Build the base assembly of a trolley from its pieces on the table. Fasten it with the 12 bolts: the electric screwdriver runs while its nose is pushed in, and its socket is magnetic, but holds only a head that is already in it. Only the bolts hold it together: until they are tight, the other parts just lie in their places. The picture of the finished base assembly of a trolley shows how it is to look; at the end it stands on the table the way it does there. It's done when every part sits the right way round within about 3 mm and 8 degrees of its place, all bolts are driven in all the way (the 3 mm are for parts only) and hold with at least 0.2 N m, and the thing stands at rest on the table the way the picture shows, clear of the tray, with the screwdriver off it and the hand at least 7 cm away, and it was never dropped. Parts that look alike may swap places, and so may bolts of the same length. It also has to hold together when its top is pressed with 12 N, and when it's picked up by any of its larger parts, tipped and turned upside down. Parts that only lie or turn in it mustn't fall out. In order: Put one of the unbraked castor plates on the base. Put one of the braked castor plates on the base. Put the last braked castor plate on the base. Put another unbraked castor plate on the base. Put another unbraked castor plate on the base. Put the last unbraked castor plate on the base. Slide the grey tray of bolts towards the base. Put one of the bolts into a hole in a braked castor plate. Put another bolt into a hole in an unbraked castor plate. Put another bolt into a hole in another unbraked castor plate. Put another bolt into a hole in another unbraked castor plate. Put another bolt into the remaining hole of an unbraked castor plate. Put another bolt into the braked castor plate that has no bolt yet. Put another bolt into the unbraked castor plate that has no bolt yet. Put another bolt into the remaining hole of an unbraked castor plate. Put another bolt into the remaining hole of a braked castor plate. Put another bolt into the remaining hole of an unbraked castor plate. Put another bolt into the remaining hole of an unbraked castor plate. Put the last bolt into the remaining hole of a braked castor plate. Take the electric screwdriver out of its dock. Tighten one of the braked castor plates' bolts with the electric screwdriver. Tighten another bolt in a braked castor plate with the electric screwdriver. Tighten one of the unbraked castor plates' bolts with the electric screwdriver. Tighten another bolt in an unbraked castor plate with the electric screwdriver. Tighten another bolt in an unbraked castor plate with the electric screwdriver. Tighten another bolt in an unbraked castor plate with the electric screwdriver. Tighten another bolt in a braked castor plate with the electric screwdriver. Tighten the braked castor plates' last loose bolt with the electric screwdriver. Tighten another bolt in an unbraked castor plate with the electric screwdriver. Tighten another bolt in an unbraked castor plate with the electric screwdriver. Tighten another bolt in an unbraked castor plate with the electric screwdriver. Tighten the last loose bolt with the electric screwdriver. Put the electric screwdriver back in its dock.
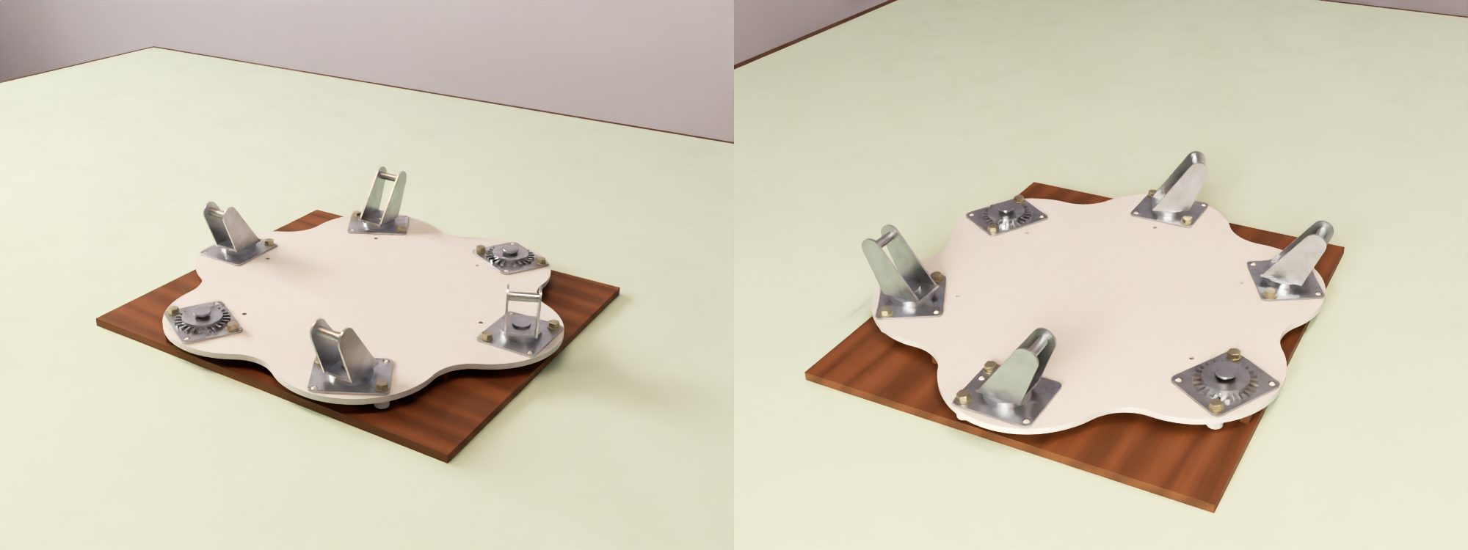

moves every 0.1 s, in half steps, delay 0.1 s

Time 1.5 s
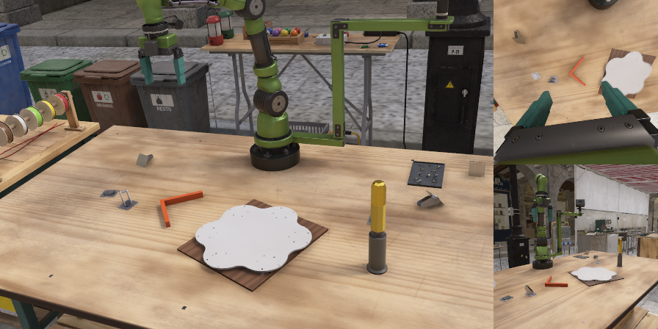C527 R431603591501600499591499460094e494564633

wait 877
R500500500500500500460
R496508500500498500460
R490518498500494500460
R481536499502488501500
R473552498501482503500
R463572496500476500464
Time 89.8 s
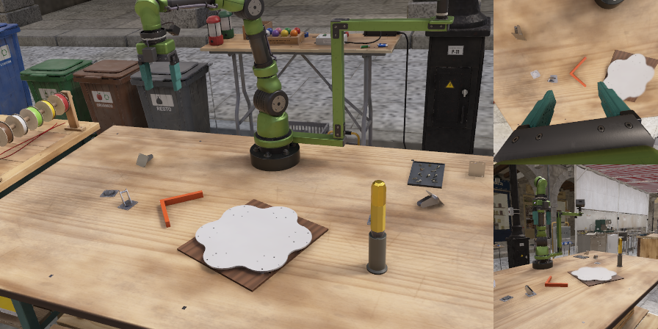C527 R427611591500600500595500467066e492564632

R455586493500472500500
R453590494500470500500
R454586497500470500500
R454586497500470500500
R452588496499470502500
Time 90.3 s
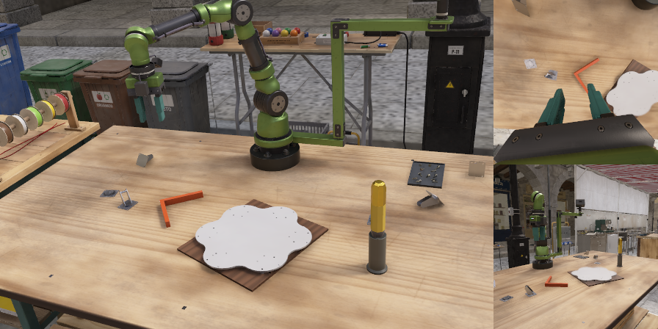C527 R415634590501600500600499494044e482567627

R453588494499470502500
R455588493500470500500
R453590494500470500500
R450590496499470502500
R448588497499470502500
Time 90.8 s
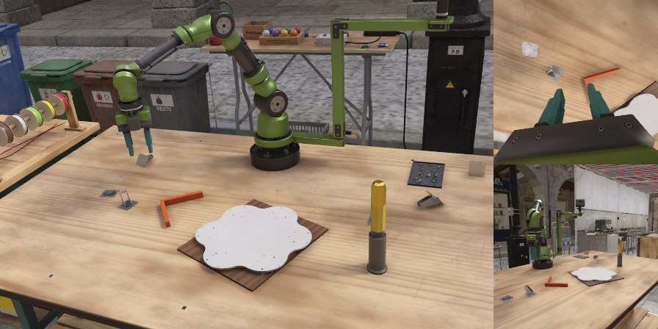C527 R402658588500600500598500522044e467575621

R448584497499470502500
R448576495500470500500
R448568497500472500500
R454554497499478502500
R465540497499484502500
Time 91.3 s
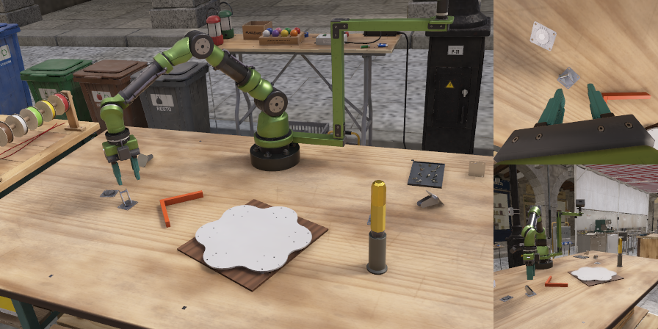C527 R389678588500600500589500546044e452587618

R477526498
R489516500500496500500
R496508500
hold
hold
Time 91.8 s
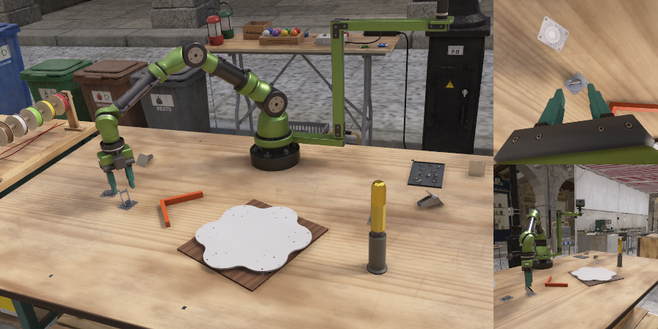C527 R385682587500600500587500550044e449591617

hold
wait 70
R500504500
R500510500
R500520500
R500530500
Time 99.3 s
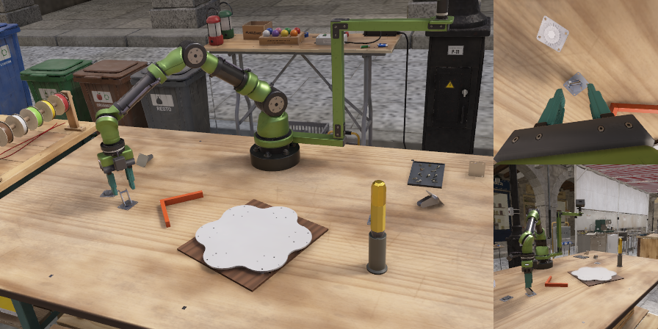C527 R385684587500600500587500550044e448592617

R503536499
R503534499
R502524501
R502514501
R500508500
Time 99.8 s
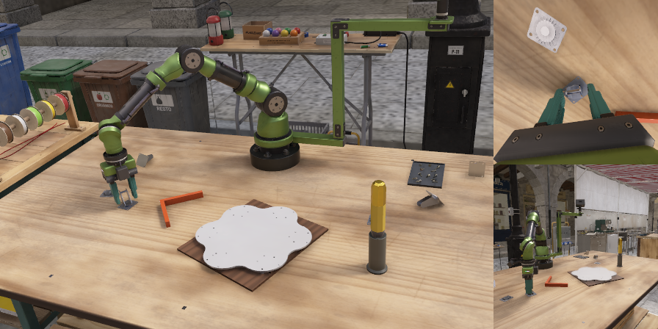C527 R386691587500600500587500550044e446594616

hold
hold
R499498502500500500466
hold
R500500500
hold
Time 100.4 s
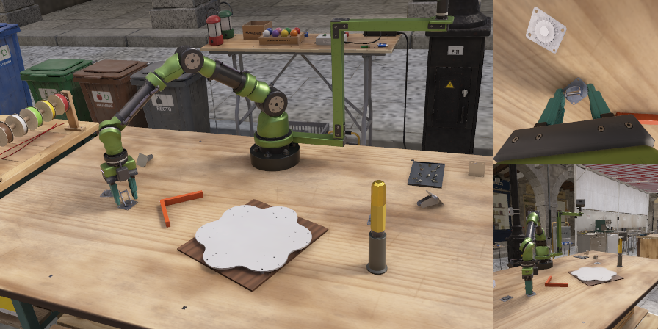C527 R386692587500600500587500550032e446594616

hold
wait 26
R502500501
R502496501
R503488497
R507474492500498500500
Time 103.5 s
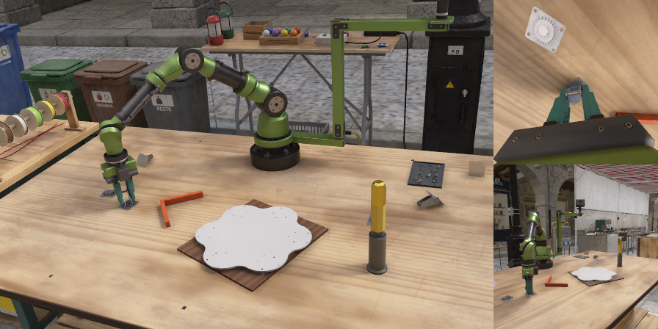C527 R386691587500600500587500550026e447594616

R517460485500496500500
R529448475500496500500
R542446465500494500500
R555452453500492500500
R564462446500492500500
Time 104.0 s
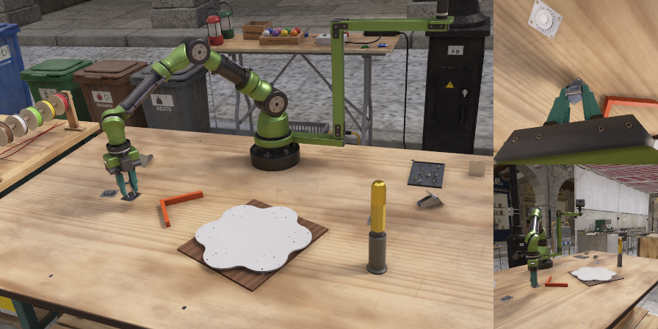C527 R394680581500600500585500553026e455586615

R573474440500492500500
R578484438500490500500
R580492437501490498500
R579494436501492498500
R579494436500492500500
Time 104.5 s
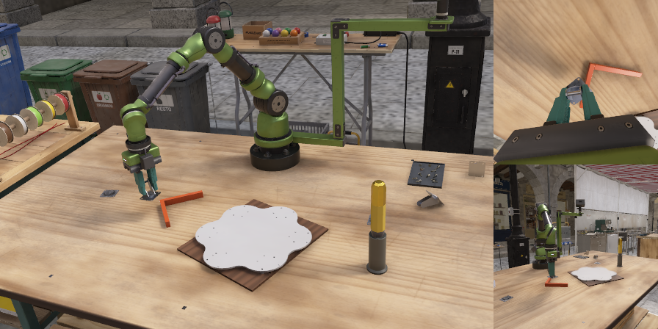C527 R414674565500600501580500560026e465580610

R580494437500492500500
R581494435498490499500
R579494434498490499500
R578498438500492500500
R572506442501492498500
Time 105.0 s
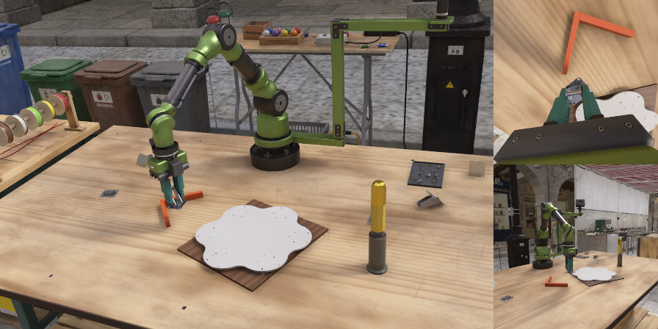C527 R435673547500600500575500567026e473579604

R565518448501492498500
R553530458500492500500
R537542471497494501500
R523546481498496499500
R513540488
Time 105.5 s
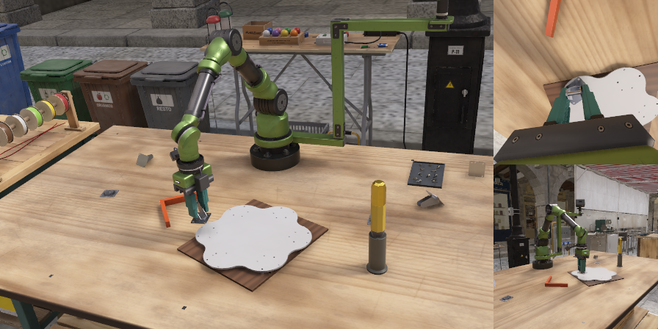C527 R449680536500600500570500571026e475583597

R505528493500498500500
R500516500
hold
hold
R500500500
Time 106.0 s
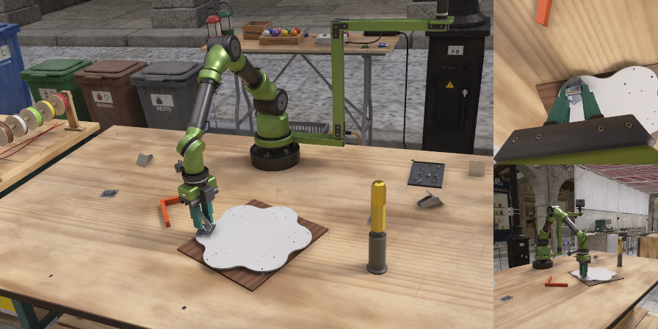C527 R450686535500600500569500572026e474585595

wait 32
R499502497
R500504496
hold
hold
R500500500
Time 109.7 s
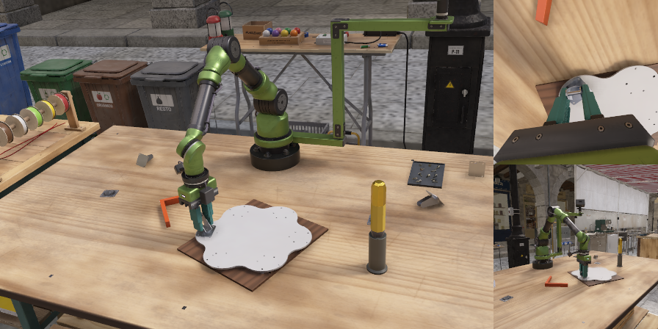C527 R450687535500600500569500572026e474585594

R500502500
R500504500
R500504500
R500504500
R500504500
hold
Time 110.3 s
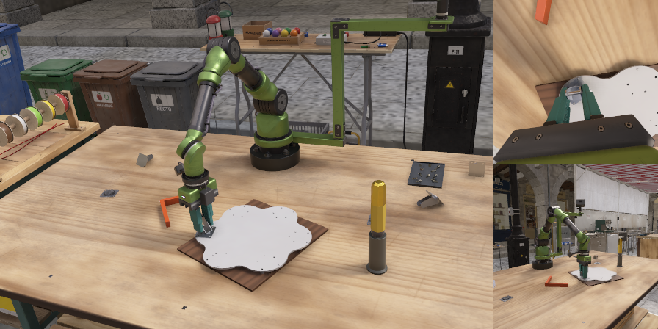C527 R450687535500600500569500572026e474586594

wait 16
R500504500500500500515
R500504500500500500514
hold
hold
hold
hold
